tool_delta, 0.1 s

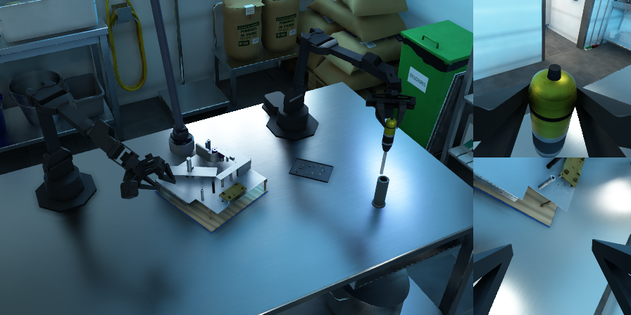R -237 1098 1237, 61 78 13, 78 -57 -25, 66. L 461 965 1354, -15 34 -93, -99 1 16, 35. Camera 1308, -1 63 78, 100 1 0

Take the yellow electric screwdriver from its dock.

R515537524488508521500 L522524514492500503495
